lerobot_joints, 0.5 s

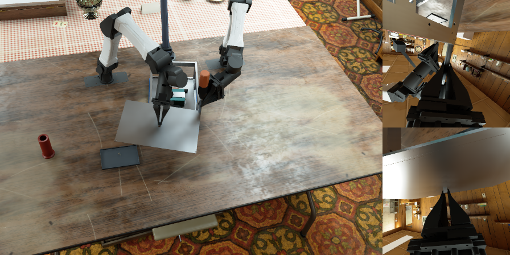R joints 30 16 90 42 126 42, 476 -148 898, 67 -30 -68, 39 92 -2, 7. L joints 22 4 120 -15 49 -13, 443 30 927, 40 -88 -26, 91 42 0, 10. Camera 1401 -410 2071, -58 25 -78, 29 95 9
{"right_j1.pos": 30.0, "right_j2.pos": 15.6, "right_j3.pos": 90.3, "right_j4.pos": 42.1, "right_j5.pos": 126.2, "right_j6.pos": 41.6, "right_grip.pos": 10, "left_j1.pos": 22.3, "left_j2.pos": 4.3, "left_j3.pos": 120.2, "left_j4.pos": -14.5, "left_j5.pos": 48.6, "left_j6.pos": -13.5, "left_grip.pos": 14}

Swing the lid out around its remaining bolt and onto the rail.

{"right_j1.pos": 32.5, "right_j2.pos": 15.0, "right_j3.pos": 90.1, "right_j4.pos": 50.0, "right_j5.pos": 130.9, "right_j6.pos": 52.8, "right_grip.pos": 0, "left_j1.pos": 22.3, "left_j2.pos": 4.3, "left_j3.pos": 120.2, "left_j4.pos": -14.5, "left_j5.pos": 48.6, "left_j6.pos": -13.5, "left_grip.pos": 1}
